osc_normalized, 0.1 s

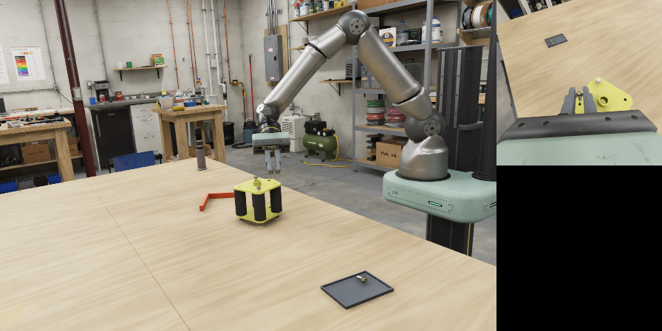R 536 -126 150, 39 67 -63, 87 -49 2, 13. Base. Camera 1106 738 426, -48 -85 -24, -86 50 -7

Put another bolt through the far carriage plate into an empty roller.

[-0.005, -0.005, -0.022, 0.002, 0.007, -0.007, 0.99, 0.000, 0.000, 0.000]
